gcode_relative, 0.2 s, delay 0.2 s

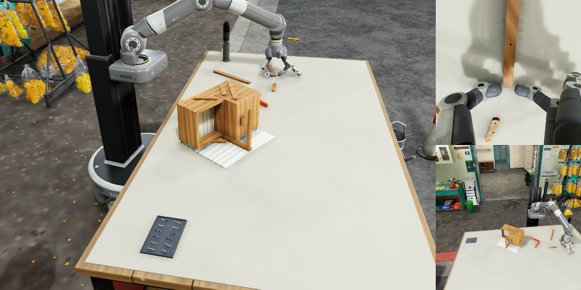R 718 311 7, 4 2 -100, 90 43 5, 23, tips 0 -25 158, 30 118 162, 0 22 161, -30 123 158. Base. Camera 1094 -1647 855, -28 79 -55, 94 34 0

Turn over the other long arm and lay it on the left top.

G91 G1 X-5.1 Y12.2 Z1.0 A0.3 B-0.7 C0.0 S23.1
M100 (index) 0.0 -1.4 1.1
